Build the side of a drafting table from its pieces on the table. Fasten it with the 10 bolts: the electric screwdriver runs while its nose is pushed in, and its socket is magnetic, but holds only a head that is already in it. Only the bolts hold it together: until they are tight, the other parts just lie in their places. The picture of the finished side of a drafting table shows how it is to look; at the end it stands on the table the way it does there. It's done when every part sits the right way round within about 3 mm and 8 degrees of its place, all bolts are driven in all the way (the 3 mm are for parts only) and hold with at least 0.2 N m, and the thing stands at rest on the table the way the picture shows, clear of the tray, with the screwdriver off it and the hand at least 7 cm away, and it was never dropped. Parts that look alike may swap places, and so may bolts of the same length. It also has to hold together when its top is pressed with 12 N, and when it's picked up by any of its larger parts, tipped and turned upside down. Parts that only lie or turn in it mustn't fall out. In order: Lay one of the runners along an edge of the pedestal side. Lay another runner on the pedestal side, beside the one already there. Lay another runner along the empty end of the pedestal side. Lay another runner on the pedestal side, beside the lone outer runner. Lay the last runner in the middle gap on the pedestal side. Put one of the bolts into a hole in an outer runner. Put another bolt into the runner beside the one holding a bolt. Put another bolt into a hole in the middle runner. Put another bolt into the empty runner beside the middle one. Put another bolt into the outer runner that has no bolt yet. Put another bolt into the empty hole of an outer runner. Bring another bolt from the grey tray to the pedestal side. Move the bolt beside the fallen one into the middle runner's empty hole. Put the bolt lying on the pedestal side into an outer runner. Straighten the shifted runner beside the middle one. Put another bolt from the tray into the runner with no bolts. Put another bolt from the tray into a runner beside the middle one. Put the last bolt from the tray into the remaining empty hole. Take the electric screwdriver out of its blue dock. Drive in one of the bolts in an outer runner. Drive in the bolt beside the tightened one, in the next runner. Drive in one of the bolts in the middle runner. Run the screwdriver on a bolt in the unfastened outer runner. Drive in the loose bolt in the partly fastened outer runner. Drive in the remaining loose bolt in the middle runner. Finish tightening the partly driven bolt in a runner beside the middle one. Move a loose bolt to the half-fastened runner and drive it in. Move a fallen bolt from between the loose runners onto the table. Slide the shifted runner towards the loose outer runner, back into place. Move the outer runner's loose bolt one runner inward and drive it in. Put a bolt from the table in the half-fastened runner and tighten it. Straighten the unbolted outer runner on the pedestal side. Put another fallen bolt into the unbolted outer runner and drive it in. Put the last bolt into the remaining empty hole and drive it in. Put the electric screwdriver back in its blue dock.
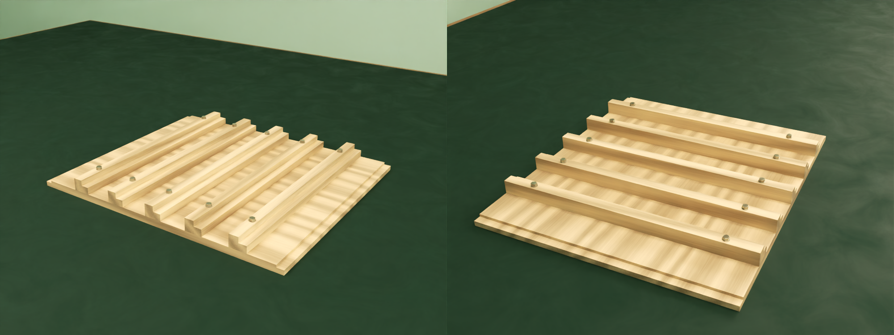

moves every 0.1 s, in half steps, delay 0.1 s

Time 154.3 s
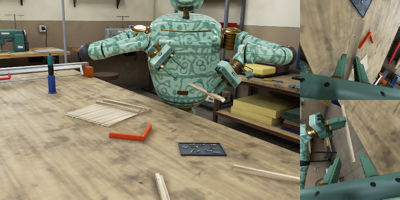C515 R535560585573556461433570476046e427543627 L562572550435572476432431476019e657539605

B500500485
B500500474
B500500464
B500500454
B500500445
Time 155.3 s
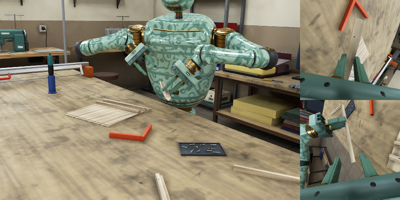C515 R500560595556556440429570499046e412543667 L513572554431572499428431499019e624539577

B500500418
B500500419
B500500422
B500500425
B500500430
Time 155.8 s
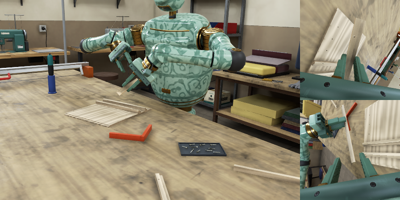C515 R472560614536556426432570520046e410543709 L474572571433572519431431520019e586539560

B500500436
B499500444
B499500454
B500500464
B500500474
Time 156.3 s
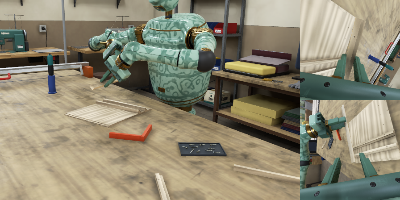C515 R457560632520556420438570534046e416543740 L450572590439572532436431534019e555539556

B500500484
hold
R503498501
hold
hold
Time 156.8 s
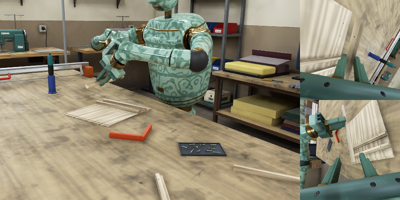C515 R455560636517556419439570536046e418543747 L446572594440572535438431536019e548539555

hold
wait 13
L500500500497504499500
L496500498492508498500
L491504497482516498500
L487508495473526496500
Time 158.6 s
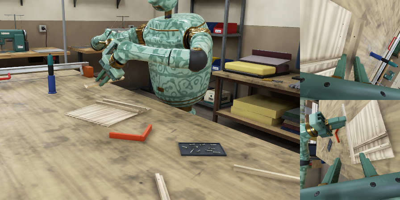C515 R455560636517556419439570536046e418543747 L445572593442574534439433542019e547539556

L482510491465536495500
L478512488457546493500
L474514486454554492500
L474514486454556490500
L476512485456558489500
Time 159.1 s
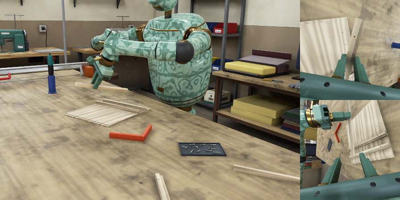C515 R455560636517556419439570536046e418543746 L439576590458587526462458582019e534532558

L476512485461560488500
L476512485464564486500
L476512485464564483500
L474510486469564482500
L475510488473564482500
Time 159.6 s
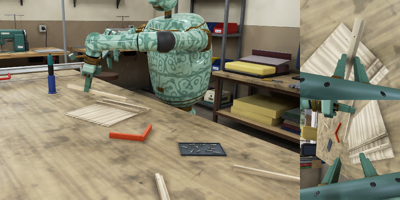C515 R455560636517556419439570536046e418543746 L432580585481598511513491599019e515523569

L478508488478558481500
L482506491482548483500
L487502492488536489500
L492502496492524491500
L496502498497512495500
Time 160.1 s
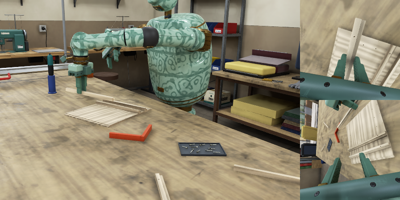C515 R455560636517556419439570536046e418543746 L427581582498600500553501585019e499520585

hold
hold
hold
hold
hold
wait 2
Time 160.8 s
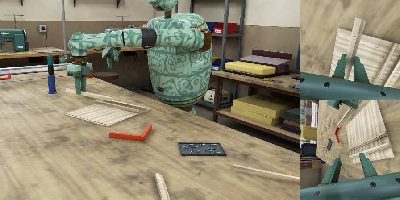C515 R455560636517556419439570536046e418543747 L426582582499600499556501583019e497520587

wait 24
L502500499
L506508498
L511522495
L520538491500502500500
L524550489
L525554488
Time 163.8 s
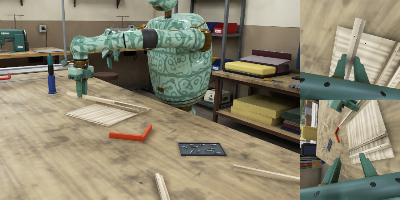C515 R455560636517556419439570536046e418543747 L429586580499600499556501583019e499522585

L524552489500502500500
L518544491
L511534495
L506526498
L503518501
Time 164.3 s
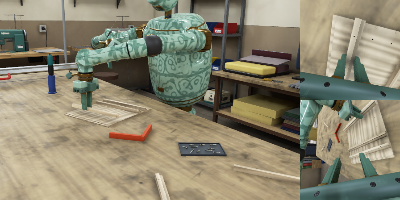C515 R455560636517556419439570536046e418543747 L433599578499600499557501582019e503529580

L500512500
L500506500
hold
hold
hold
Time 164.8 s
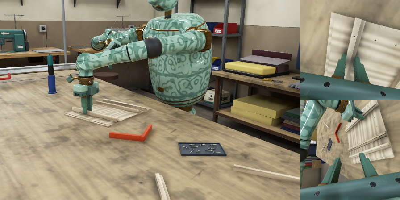C515 R455560636517556419439570536046e418543747 L434603577499600499557501582019e503531580

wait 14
L501500502
L501502502
L500504500
hold
L501502502
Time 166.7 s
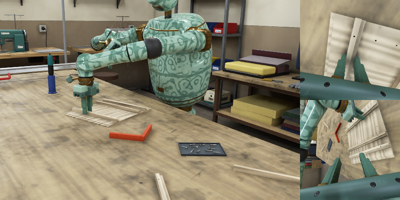C515 R455560636517556419439570536046e418543747 L433603577499600499557501582019e503531580

L501502502
L503504501
L501504502
L501506502
L501508502
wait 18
L503508501500500500515
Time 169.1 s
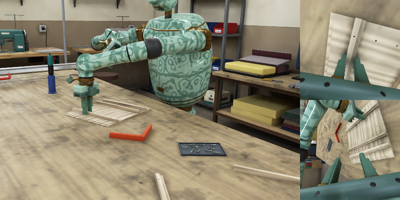C515 R455560636517556419439570536046e418543747 L433604577499600499557502582019e503531581

L501506502500500500509
hold
hold
L500498500500500500503
L500496500
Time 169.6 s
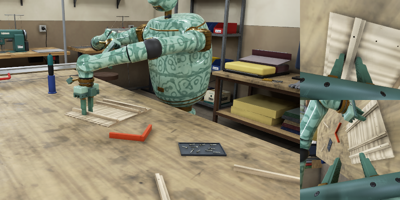C515 R455560636517556419439570536046e418543747 L434604578499600499557502582029e503532581

L503488501
L503474501
L502456499
L500434500
L501424502500500500503
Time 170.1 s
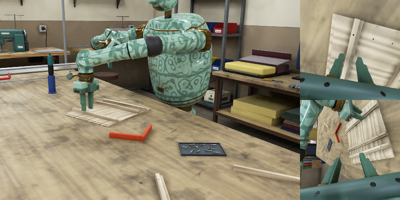C515 R455560636517556419439570536046e418543747 L434598577499600499557502582031e503529580

L503434501
L503456501
L501478502
hold
L500498500
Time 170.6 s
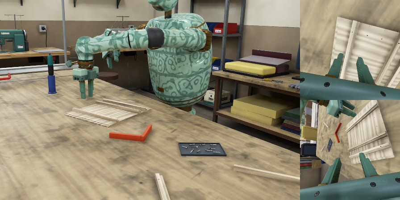C515 R455560636517556419439570536046e418543747 L434585578499600499557502582034e504520578

L500498500
hold
hold
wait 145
B499504500
B496511500
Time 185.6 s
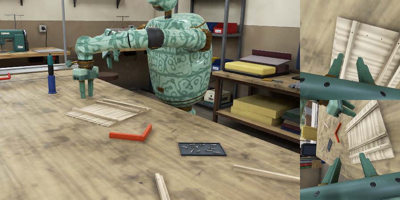C515 R455560636517556419439570536046e418543747 L434585578499600499557502582034e504520579

B493519501
B490526501
B488534501
B486541501
B483547501
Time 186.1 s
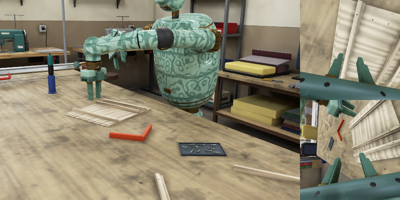C515 R466560628517556419439571536046e428543739 L445585569499600498557502582034e514520572

B481551502
B480555502
B480557502
B479558502
B480557502
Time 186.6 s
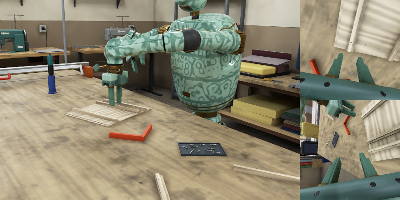C515 R492560609518556419439570536046e451543722 L471585551499600499557502582034e539520555

B480555501
B481551501
B483547502
B485543502
B487536501
